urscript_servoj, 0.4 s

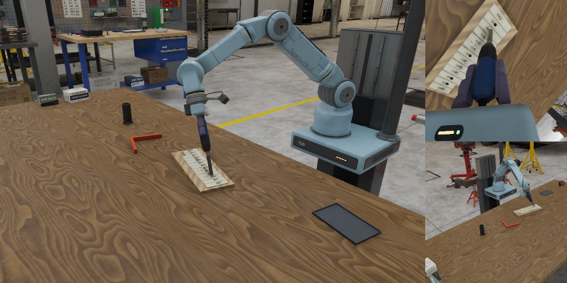R joints 18 46 1 76 10 74 -8, 669 -93 156, 12 45 -88, 68 61 41, 28. Torso joints 456. Base. Camera 1269 695 551, -58 -71 -40, -78 63 0
servoj([0.3121, 0.7966, 0.0248, 1.3283, 0.1711, 1.2948, -0.1428])
rq_move(155)
set_torso([0.456])
set_base([0.000, 0.000, 0.0000])

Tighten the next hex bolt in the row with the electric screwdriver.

servoj([0.2395, 0.7755, -0.0298, 1.2904, 0.0853, 1.3255, -0.0639])
rq_move(255)
set_base([0.000, 0.000, -0.0001])
